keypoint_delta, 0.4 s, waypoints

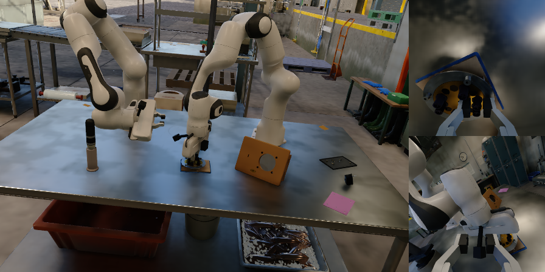R -134 505 1270, 100 -8 -5, 0 50 -87, 24. L 14 665 1280, 0 100 0, 39 0 92, 17. Camera 1460, 3 40 91, 100 -9 0

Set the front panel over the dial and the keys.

R500500501500500498500500498 L511475480512497513505502517
